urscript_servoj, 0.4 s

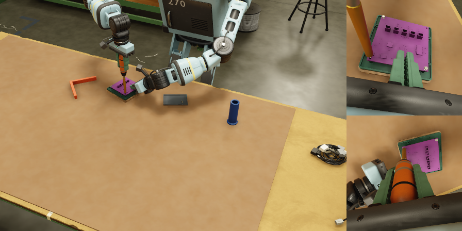R joints 104 25 -85 84 -96 91 77, 546 -121 187, -1 0 -100, -31 -95 0, 31. L joints 77 7 -78 55 -64 58 -84, 494 -104 47, -25 -79 -56, -95 30 0, 3. Torso joints 452. Base. Camera 1856 671 1161, -71 -30 -64, -40 92 2
servoj([1.8168, 0.4397, -1.4877, 1.4623, -1.6772, 1.5914, 1.3373]) # right
rq_move(184) # right
servoj([1.3487, 0.1243, -1.3596, 0.9660, -1.1213, 1.0051, -1.4651]) # left
rq_move(248) # left
set_torso([0.452])
set_base([0.000, 0.000, 0.0000])

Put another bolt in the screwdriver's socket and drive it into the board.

servoj([1.8126, 0.4389, -1.4896, 1.4611, -1.6813, 1.5871, 1.3367]) # right
rq_move(255) # right
rq_move(240) # left
